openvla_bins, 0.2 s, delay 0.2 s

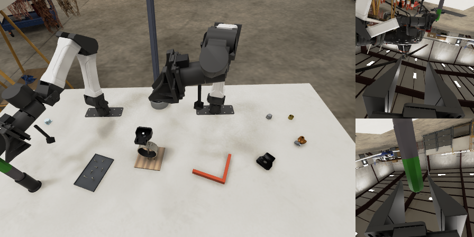R -571 125 607, -40 79 -45, 91 29 -30, 49. L -66 -74 519, -97 8 22, -8 75 -66, 49. Camera 717, -3 -66 -75

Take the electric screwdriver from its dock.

124 133 126 128 128 129 168 128 128 128 128 128 128 167
